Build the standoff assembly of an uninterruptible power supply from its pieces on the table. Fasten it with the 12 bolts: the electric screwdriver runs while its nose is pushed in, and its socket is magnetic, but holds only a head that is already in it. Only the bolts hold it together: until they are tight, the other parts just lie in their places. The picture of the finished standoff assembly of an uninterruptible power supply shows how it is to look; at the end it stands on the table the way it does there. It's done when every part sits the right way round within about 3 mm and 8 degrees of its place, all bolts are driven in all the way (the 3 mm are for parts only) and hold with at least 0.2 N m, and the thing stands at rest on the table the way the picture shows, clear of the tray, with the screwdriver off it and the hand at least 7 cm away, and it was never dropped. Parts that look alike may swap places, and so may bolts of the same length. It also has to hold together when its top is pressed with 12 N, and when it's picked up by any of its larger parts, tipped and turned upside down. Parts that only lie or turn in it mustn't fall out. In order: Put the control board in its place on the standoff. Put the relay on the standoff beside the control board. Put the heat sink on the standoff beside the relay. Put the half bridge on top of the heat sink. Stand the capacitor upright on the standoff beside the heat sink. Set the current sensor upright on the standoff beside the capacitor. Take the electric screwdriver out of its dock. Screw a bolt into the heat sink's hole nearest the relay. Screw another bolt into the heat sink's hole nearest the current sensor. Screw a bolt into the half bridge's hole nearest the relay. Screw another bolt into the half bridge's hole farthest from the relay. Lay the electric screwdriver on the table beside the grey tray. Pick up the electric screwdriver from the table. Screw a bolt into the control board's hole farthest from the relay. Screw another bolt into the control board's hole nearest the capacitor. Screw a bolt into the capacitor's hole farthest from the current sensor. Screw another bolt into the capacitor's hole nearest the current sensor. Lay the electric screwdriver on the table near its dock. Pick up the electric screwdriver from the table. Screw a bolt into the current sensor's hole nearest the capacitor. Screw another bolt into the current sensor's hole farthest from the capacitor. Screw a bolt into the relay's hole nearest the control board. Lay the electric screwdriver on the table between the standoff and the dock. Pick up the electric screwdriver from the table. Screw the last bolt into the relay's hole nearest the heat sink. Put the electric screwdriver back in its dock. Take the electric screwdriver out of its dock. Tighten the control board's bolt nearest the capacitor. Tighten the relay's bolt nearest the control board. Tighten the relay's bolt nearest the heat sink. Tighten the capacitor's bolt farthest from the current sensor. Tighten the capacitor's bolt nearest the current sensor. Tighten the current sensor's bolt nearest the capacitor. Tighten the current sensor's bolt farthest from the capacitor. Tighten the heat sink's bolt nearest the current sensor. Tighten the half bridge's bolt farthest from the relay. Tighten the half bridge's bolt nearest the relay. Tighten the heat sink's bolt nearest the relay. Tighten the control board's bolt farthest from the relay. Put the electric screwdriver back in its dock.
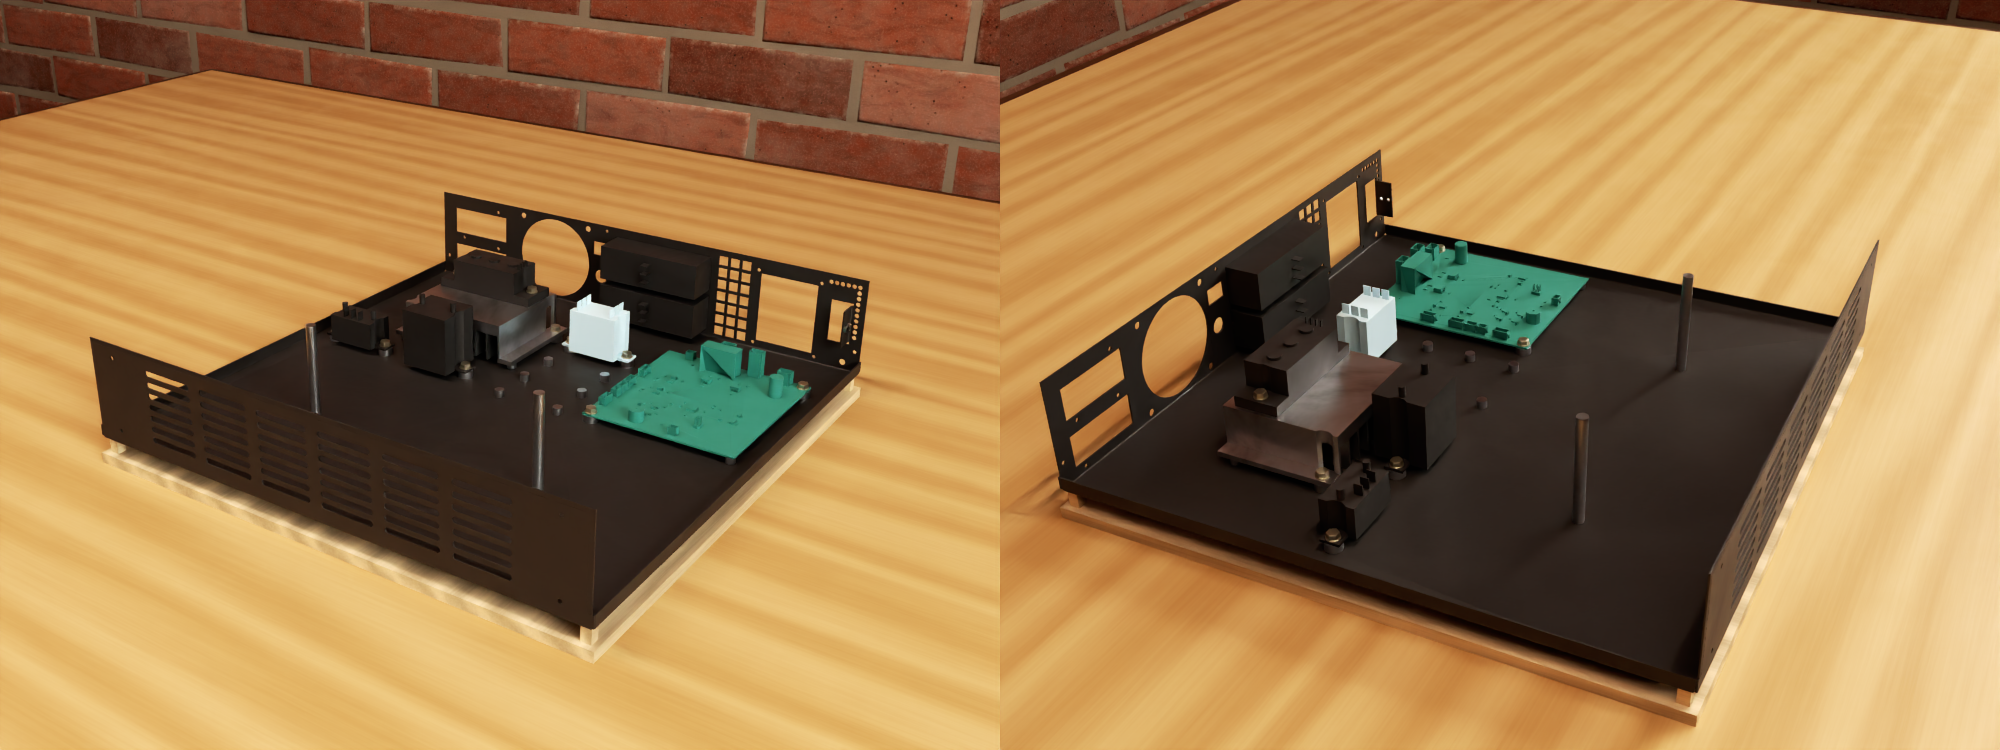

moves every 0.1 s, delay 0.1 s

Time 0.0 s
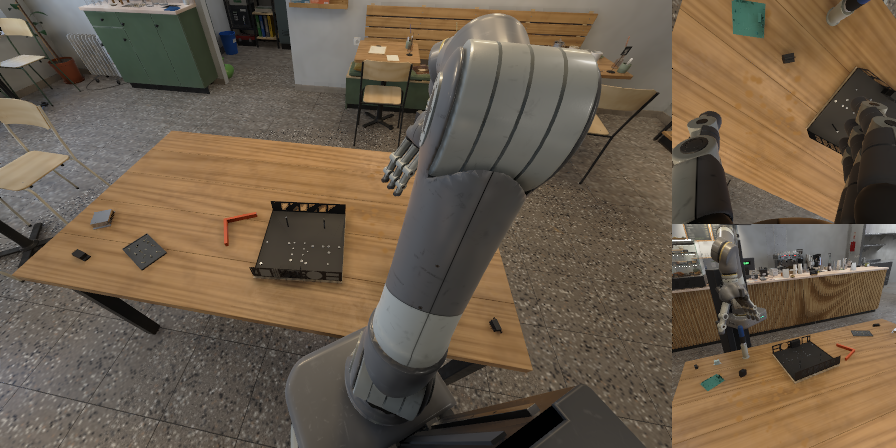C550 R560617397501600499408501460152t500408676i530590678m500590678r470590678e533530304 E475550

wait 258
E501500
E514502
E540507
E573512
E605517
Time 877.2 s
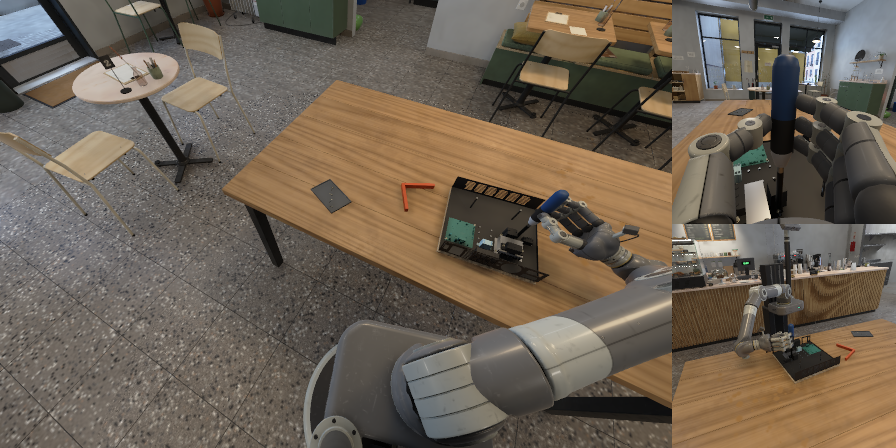C556 R657655363427484566567503575026t500474676i530522677m500523677r470523678e637605283 E512556

hold
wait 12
R499501499
R499498499
R499497499
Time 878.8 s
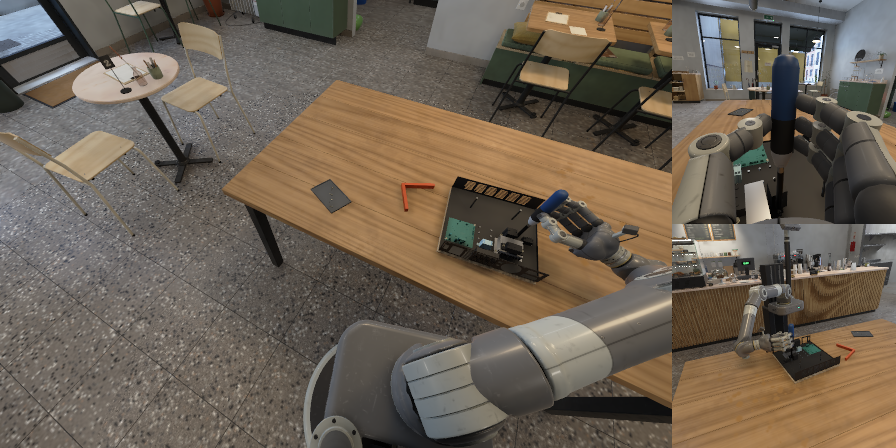C556 R657655363427485566567503575025t500474676i530522677m500523677r470523678e637604283 E512556

hold
R500499500
R500500500500499500500
R500501500
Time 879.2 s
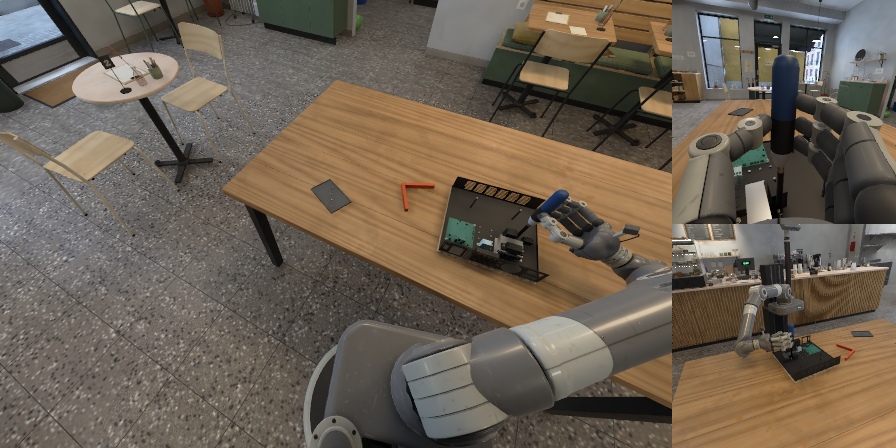C556 R657655363427485566566503575025t500474676i530522677m500523677r470523678e637604283 E512556

R500502500
hold
hold
hold
hold
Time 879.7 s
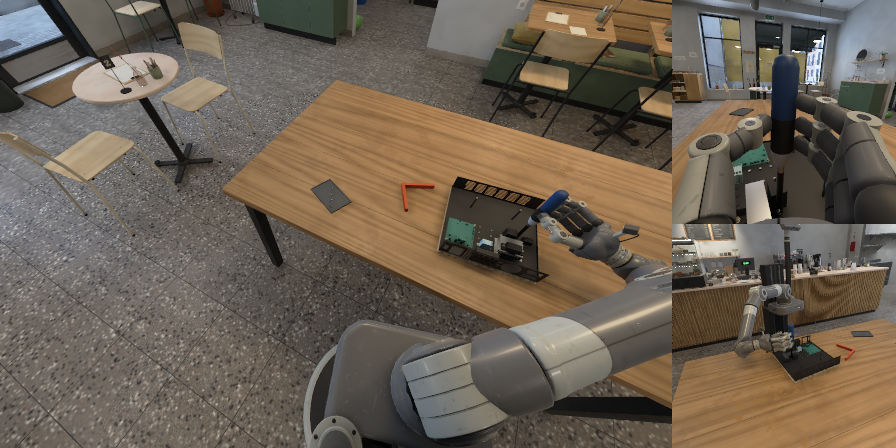C556 R657655363426484566566503575025t500474676i530522677m500523677r470523678e637605283 E512556

hold
hold
hold
hold
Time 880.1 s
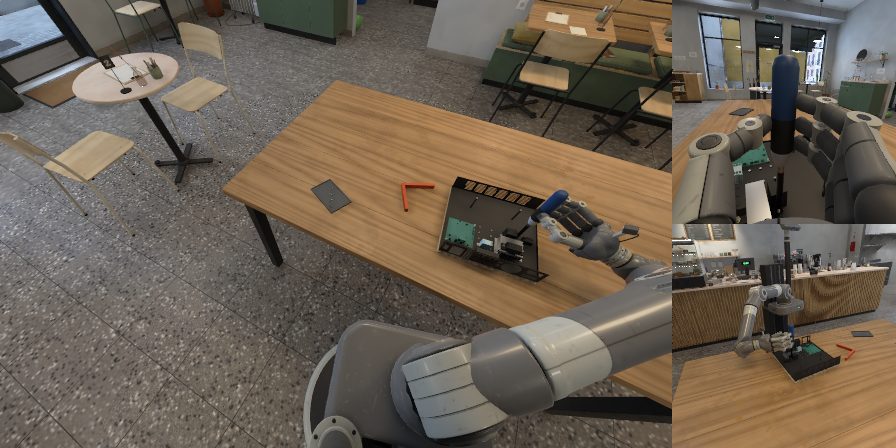C556 R657655363426484566566503575025t500474676i530522677m500523677r470523678e637605283 E512556

hold
hold
hold
hold
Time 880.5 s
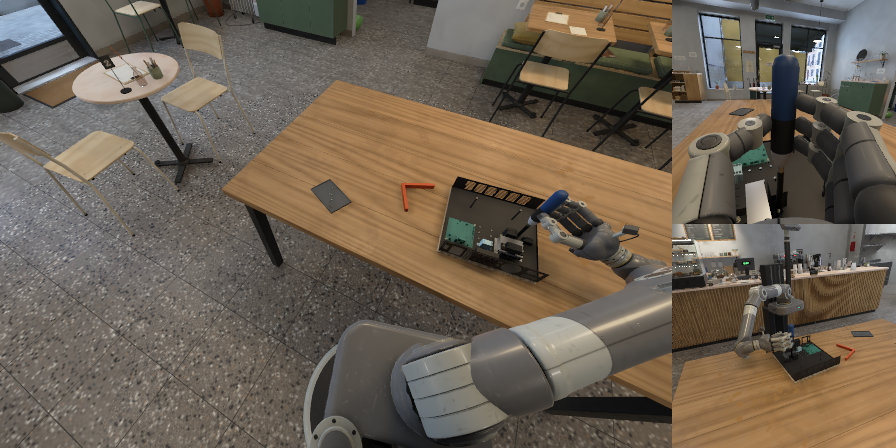C556 R657655363426484566566503575025t500474676i530522677m500523677r470523678e637605283 E512556

hold
hold
hold
hold
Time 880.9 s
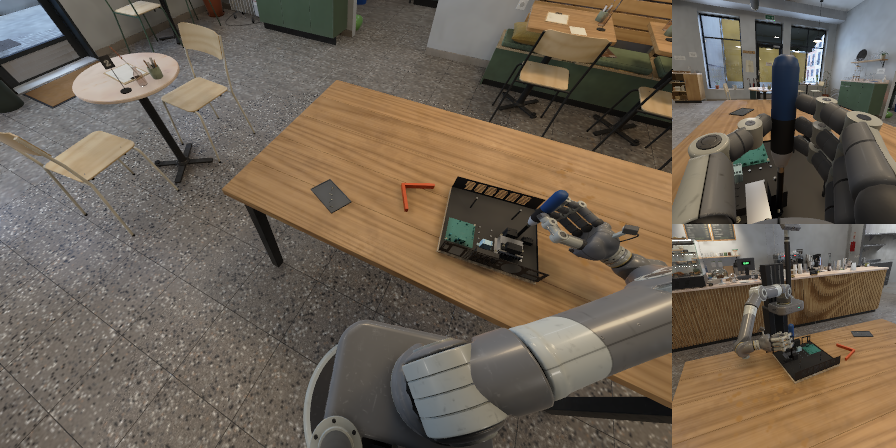C556 R657655363426484566566503575025t500474676i530522677m500523677r470523678e637605283 E512556

hold
hold
hold
hold
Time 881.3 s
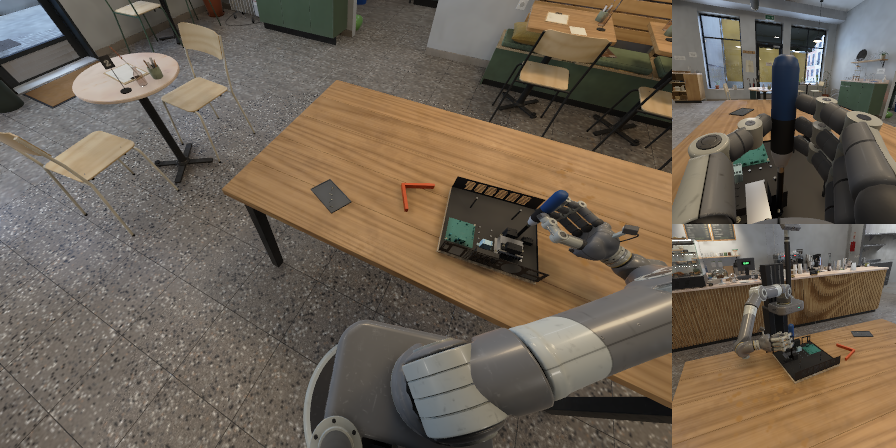C556 R657655363426484566566503575025t500474676i530522677m500523677r470523678e637605283 E512556

hold
hold
hold
hold
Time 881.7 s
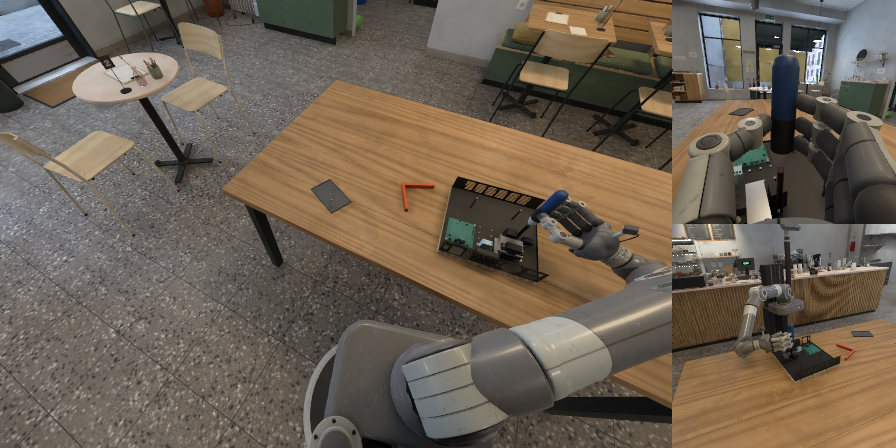C556 R657655363426485566566503575025t500474676i530522677m500523677r470523678e637605283 E512556

hold
hold
hold
hold
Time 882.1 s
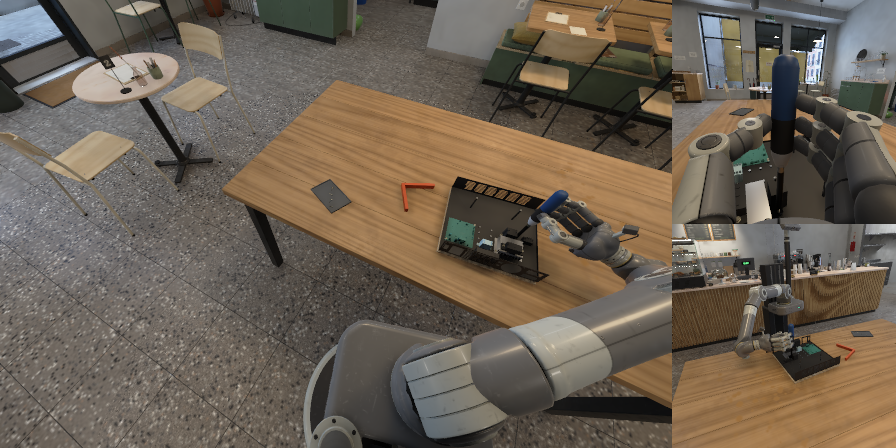C556 R657655363426485566566503575025t500474676i530522677m500523677r470523678e637605283 E512556

hold
hold
hold
hold
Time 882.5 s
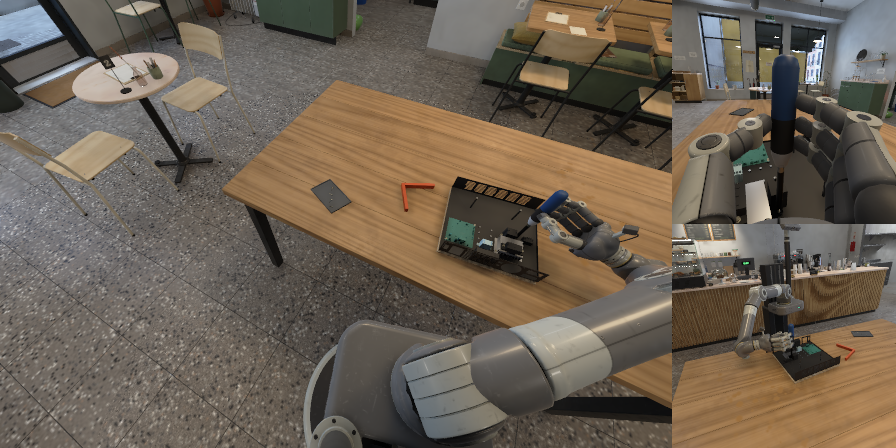C556 R657655363426484566566503575025t500474676i530522677m500523677r470523678e637605283 E512556

hold
hold
hold
hold
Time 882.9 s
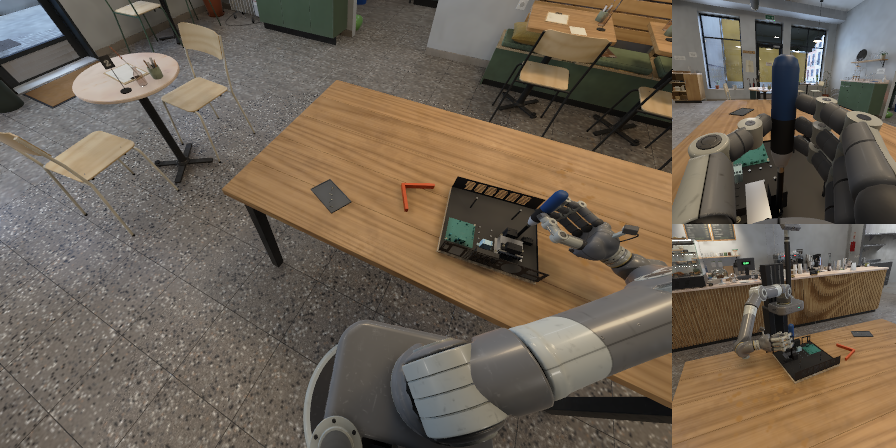C556 R657655363426484566566503575025t500474676i530522677m500523677r470523678e637605283 E512556

hold
hold
hold
hold
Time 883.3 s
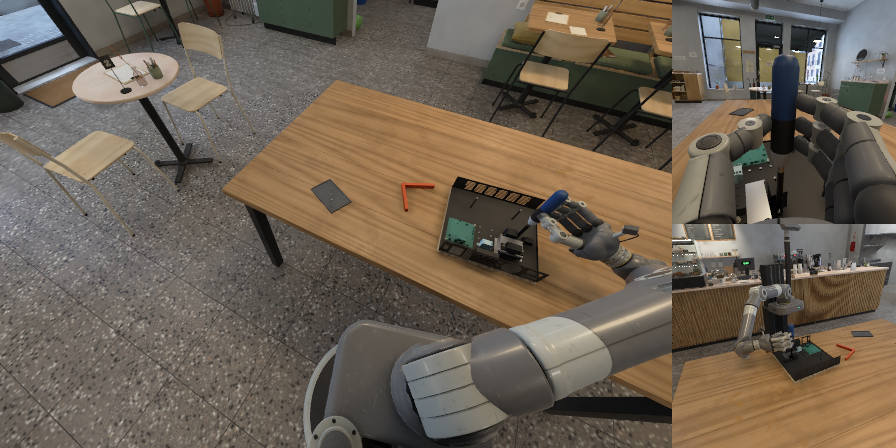C556 R657655363426484566566503575025t500474676i530522677m500523677r470523678e637605283 E512556

hold
Rr500486495
hold
hold
